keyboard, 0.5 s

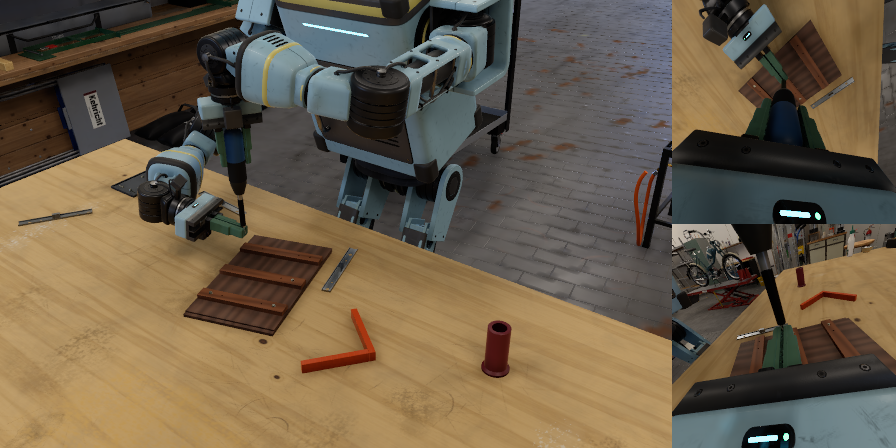R -217 728 1253, 91 13 -40, -41 1 -91, 2. L -210 565 1250, 0 100 1, 96 0 27, 35. Base. Camera 836, -2 50 87, 100 3 0

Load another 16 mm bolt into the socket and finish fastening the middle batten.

R> a3 x2 L> x35
